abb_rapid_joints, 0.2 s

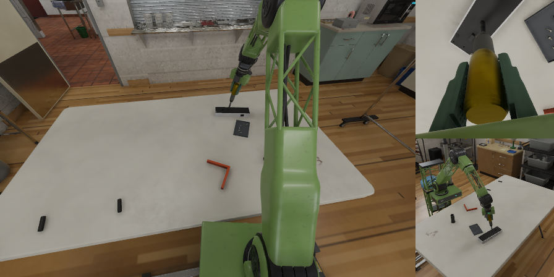R joints -1 42 89 15 50 28, 932 58 187, 1 20 -98, -60 -78 -17, 34. Torso joints 587. Base. Head 2 48. Camera 19 197 747, 67 2 -74, 3 -100 0
MoveAbsJ [-0.7,41.7,89.5,14.8,49.5,27.8], vmax, fine, tool0;
g_MoveTo 33.9;
Set_torso [586.9];
Set_base [0.0,0.0,0.0];
Set_head [1.9,47.9];

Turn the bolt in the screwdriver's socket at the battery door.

MoveAbsJ [-0.7,41.6,89.4,15.0,49.6,27.7], vmax, fine, tool0;
g_MoveTo 0.0;
